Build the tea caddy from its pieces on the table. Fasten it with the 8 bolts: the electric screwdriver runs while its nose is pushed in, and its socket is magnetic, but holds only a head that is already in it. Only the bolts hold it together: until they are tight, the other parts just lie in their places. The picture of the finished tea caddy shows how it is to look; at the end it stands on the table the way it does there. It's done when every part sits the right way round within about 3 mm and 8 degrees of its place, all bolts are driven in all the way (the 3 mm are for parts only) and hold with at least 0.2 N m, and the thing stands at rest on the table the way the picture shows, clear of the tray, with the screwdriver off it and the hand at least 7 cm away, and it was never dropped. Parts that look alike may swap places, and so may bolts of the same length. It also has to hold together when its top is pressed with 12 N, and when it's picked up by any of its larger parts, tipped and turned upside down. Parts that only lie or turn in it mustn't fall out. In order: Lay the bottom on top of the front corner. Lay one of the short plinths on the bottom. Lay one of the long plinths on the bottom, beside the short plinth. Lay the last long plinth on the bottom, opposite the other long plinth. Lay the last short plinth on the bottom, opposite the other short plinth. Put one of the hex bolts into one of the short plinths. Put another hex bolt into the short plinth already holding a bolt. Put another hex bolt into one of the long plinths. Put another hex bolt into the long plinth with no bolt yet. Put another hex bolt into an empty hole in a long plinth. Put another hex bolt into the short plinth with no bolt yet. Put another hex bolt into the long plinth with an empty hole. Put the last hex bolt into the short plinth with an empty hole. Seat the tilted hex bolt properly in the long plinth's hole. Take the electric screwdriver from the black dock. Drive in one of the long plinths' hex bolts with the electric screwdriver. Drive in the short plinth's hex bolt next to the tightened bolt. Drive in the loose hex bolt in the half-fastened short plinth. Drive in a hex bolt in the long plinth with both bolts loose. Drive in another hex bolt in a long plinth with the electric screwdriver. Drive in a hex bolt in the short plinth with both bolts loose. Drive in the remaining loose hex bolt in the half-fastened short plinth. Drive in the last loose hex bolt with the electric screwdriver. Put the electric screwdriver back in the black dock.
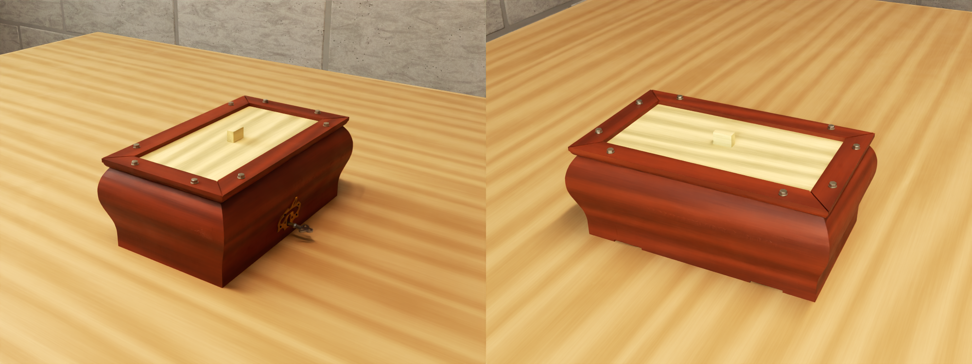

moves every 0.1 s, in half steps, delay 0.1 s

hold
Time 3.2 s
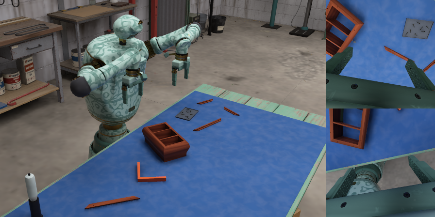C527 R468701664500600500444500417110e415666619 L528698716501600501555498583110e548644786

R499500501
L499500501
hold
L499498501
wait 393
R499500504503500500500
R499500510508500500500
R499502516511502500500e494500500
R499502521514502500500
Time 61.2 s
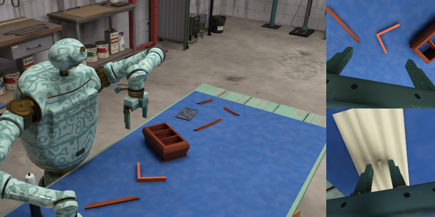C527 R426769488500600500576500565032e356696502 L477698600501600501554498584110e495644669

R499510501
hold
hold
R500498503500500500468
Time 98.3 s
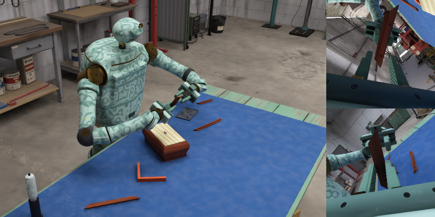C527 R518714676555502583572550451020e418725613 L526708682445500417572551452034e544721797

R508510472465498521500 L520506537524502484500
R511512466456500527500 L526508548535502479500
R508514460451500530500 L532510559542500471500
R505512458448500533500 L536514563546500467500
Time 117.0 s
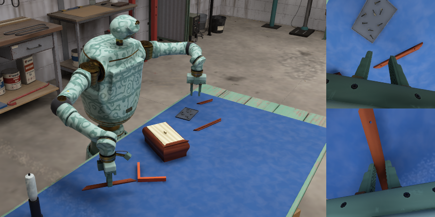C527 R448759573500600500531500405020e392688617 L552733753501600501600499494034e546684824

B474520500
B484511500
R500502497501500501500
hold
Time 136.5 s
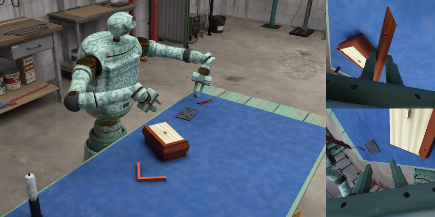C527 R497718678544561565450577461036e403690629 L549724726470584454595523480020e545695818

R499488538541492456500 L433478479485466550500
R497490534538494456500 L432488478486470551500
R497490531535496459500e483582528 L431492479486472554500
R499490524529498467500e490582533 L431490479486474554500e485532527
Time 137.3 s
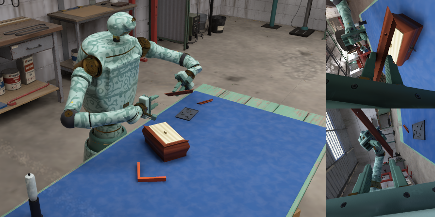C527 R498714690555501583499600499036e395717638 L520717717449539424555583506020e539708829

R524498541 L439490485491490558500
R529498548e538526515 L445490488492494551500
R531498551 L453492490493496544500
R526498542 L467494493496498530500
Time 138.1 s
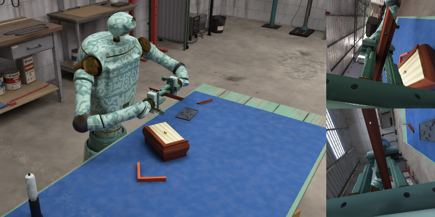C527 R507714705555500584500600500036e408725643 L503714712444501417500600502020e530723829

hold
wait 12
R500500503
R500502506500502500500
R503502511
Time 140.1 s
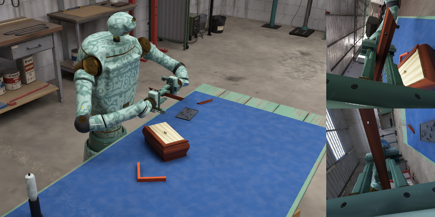C527 R509714708556500583500600500036e409726643 L503714713444501417500600502020e530723830

hold
hold
R500500500500500500479
hold
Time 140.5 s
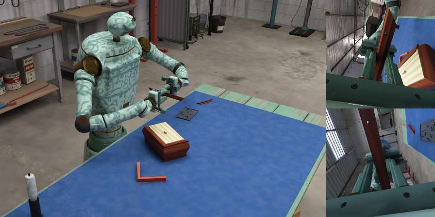C527 R509714708556500583500600500031e410726644 L502714713444502417500600502020e530723830

hold
hold
R499498501500502500493
hold
hold
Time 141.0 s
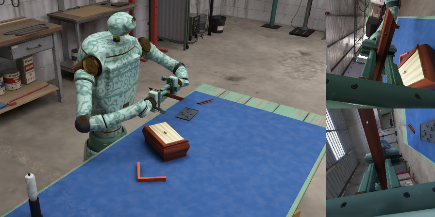C527 R509714708556500583500600500020e410726644 L502714713444501417500600502020e530723830

hold
hold
R500498500500500500500
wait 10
L497500500501500501515
L497500500501500501514
hold
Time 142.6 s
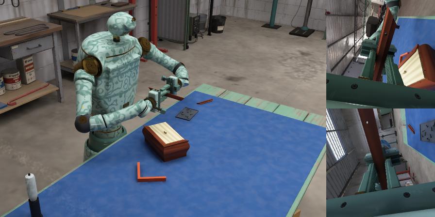C527 R509714708556500583500600500020e410726643 L502714713444501417499600502034e530723830

R497500497 L503498506
R490500490 L509498511
R489500483499500501500 L513498521
R487500479496500504500 L519498530499500499500
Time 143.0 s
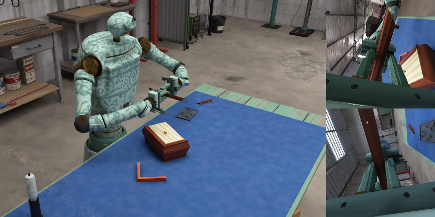C527 R508714707556500583500600500020e408726643 L503714714444502417499600502034e530723831

R494504477492500511500 L523500537499500493500
R506508480485500521500 L524500535501500487503
R514510477476500530500 L531502539503502475500
R520510472468502538500 L540506551503504460500
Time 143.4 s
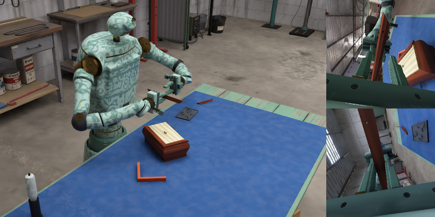C527 R507715703556510582491599494020e408720639 L508714721444504417504600502037e529720837

R521510467464506543500 L547506560505506452500
R522512466462508544500 L554504570505510446500
R521512464461508543500 L560508573507512445500
R521510464461510543500 L561516572507514445500e497446537
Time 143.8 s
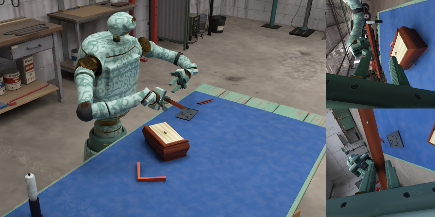C527 R512718696549547573461587471020e417702633 L518715734446526420538592504037e530709847

R520508463462512541500 L560526573508518446500
R518508462461512540500 L559536575508522446500
R517516463459514538500 L559548575510524448500
R517528463456516539500 L561556575511526449500
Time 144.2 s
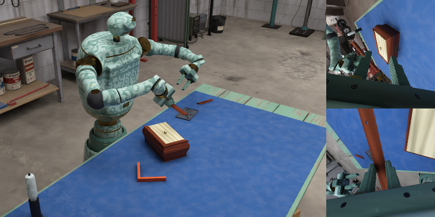C527 R516720687534578552435560453020e431686634 L532721750452551428572569501037e528700854

R515546462458516537500 L560558576511528452500
R517564460458516534500 L560558576512532450500
R517574466459514530500 L559556577514534452500
R513578473465512524500 L559554577515534456500
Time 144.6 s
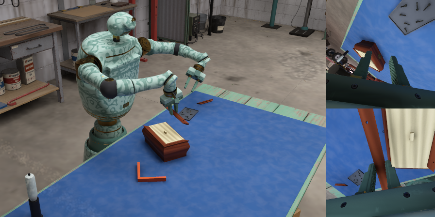C527 R520730679514597521417523449020e446676641 L545733766461572442591538487037e527696858

R507570482477508517500 L560554579517536457500
R504556490487504510500 L559556580518538459500
R501538499494502503500 L560554579521540462500
R500524503 L564554577521542464500
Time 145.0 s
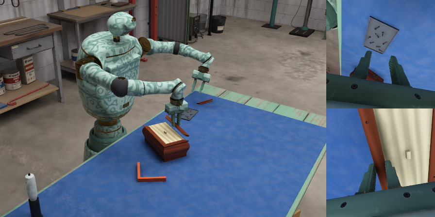C527 R522744674500600501412501453020e456678649 L558744783473588460593511464037e525696859

R500510503500500500500 L563552576522542466500
L563552579524542467500
R499500501 L560550576525542472500
L556548572524540476500
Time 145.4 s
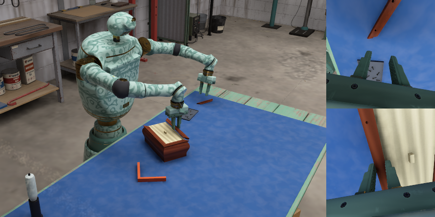C527 R523747674500600500412500453020e456680649 L573756800487597481577498437037e526698858

L547542560522534480500
L533534541517524486500
L520526522511516491500
L509516508
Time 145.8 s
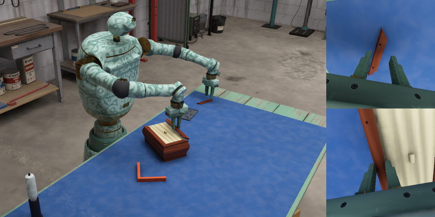C527 R523747674500600500412500453020e456680649 L583764813498600498559499419037e526701856

L501510501
hold
hold
hold
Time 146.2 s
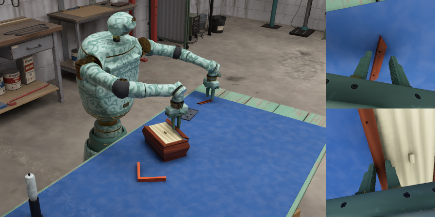C527 R523748674500600500412500453020e456680649 L584767814500600500556500417037e526703856

L499498501
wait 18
R499498501500500500507
R499500499 L499504499
R499502499500498497500 L497510500500502500500
R500506500 L497518500
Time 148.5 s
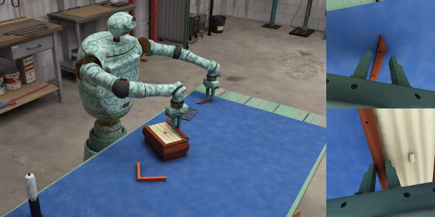C527 R523748674500600500412500453020e456680649 L584767814500600500556500417037e526703856

R499508501 L497524500
R496508501 L500524500
R496506499 L500518500
R496502499 L500510500
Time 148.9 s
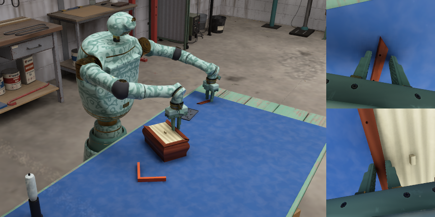C527 R522749674501600500412501453021e456682649 L584772814500600500556500417037e526705855

R496500499
R496500499
R497502500
R499502501
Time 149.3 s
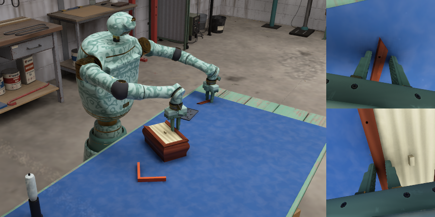C527 R522750673501600500412501453021e455682648 L584773814500600500556500417037e526705855

hold
L499500501501500499497
hold
L500500500500500500497
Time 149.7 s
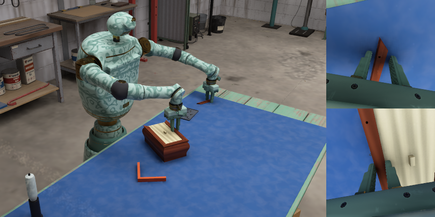C527 R521750674501600500412501453021e455682648 L584773814500600500556500417034e526705855

hold
L500500500500500500497
hold
L499500501500500500497
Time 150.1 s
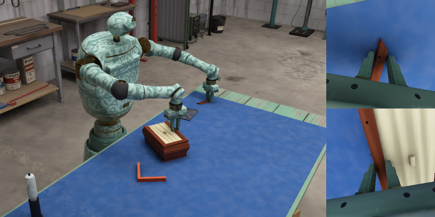C527 R521750674501600500412501453021e455682648 L584773814500600500556500417028e526705855

hold
L500500500500500500497
hold
L500500500500500500497
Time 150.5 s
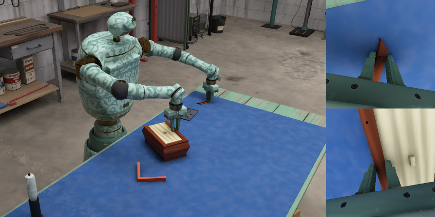C527 R521750674501600500412501453021e455682648 L584773814500600500556500417022e526705855

hold
L499500501500500500497
hold
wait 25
R500498500500500500515 L500500500500500500492
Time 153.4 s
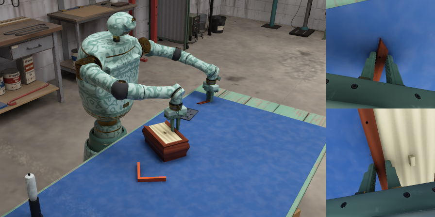C527 R521750674501600500412501453021e455682648 L584773814500600500555500417021e526705855

R500498500500500500505
hold
hold
R499498501 L499498501
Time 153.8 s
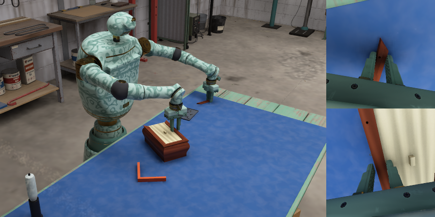C527 R522750674501600500412501453026e455682648 L584773814500600500555499417020e526705855

R500486500 L499486501
R500470500501498499500 L497470497
R496446501504494496500 L490446490497498503500
R492428503508488494510 L480428478492494506500
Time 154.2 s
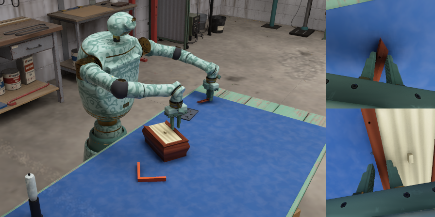C527 R522746674502600501413502451026e455680648 L583769813500600499556499417020e526704856

R487416507514480489500 L467418459486490511500
R483418514521474481500 L456414442482488516500
R482430516524470479500 L449418432478484520500
R483442514525466477500 L444422428475484523500
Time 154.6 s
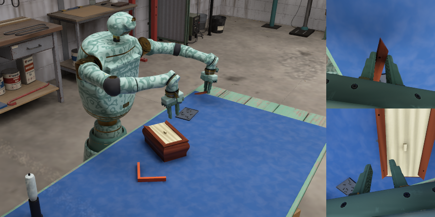C527 R519728676512598514423518439036e447674642 L576751804493599488562495422020e526697858

R483460514525466474500 L444424428476484524500
R482472516524466470500 L444424425478484526500
R479484516522466466500 L444430420476482527500
R479492516524466464500 L443440416475482528500
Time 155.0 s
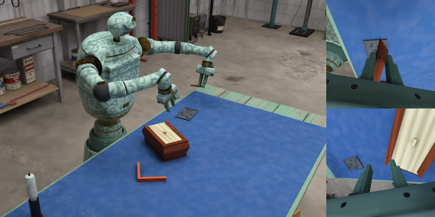C527 R515720679526590536447544427036e436679635 L564736788479593470573495432020e527694857

R479496516524466462500 L437454416475482531500
R477496517522468457500 L433466414473484533500
R476494516521470453500 L431476413473484533500
R476492516518472450500 L433484414475484534500
